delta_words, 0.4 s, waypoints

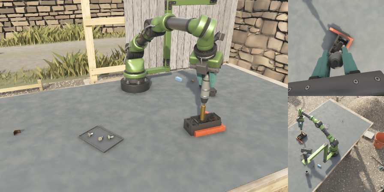R 221 283 716, 24 89 38, 84 1 -55, 31. Camera 493, 0 43 90, 100 1 0

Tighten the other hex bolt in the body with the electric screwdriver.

R right 10 down 16 away 1 tipaway 3 tipleft 1 close 30
